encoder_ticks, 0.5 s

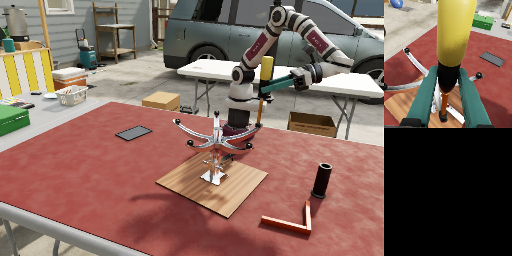R joints -54 29 94 -103 132 -95, 328 130 327, 33 -88 -33, -93 -36 1, 29. Camera 1217 218 557, -86 -32 -40, -36 93 3
1430,2381,3117,880,3550,969,29

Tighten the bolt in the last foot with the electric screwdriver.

1430,2385,3121,887,3541,982,0
